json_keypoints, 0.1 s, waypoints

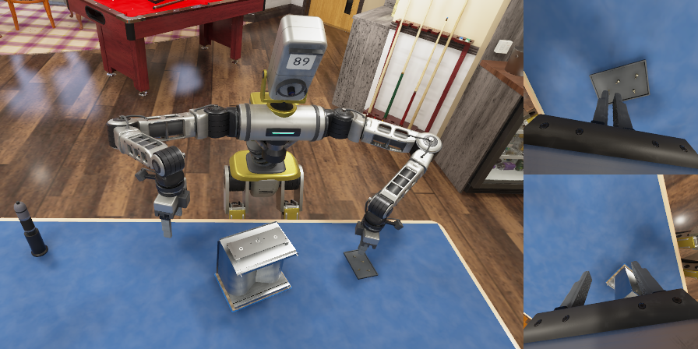R 404 -351 1023, 1 0 -100, -95 30 0, 72. L 373 273 815, 0 0 -100, 93 -36 0, 10. Base. Camera 1084 -290 1759, -75 18 -63, 15 98 11
{"right": {"points": [403.6, -351.8, 1142.9, 448.0, -365.2, 1023.1, 360.6, -337.8, 1022.7]}, "left": {"points": [372.7, 273.0, 935.5, 386.8, 267.5, 815.5, 359.2, 278.3, 815.4]}, "base": [0.0, 0.0, 0.000]}

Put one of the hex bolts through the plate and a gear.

{"right": {"points": [404.7, -352.8, 1143.3, 448.7, -365.0, 1023.3, 361.5, -338.1, 1023.3]}, "left": {"points": [369.3, 273.0, 928.4, 383.8, 267.7, 808.5, 355.7, 277.6, 808.4]}}
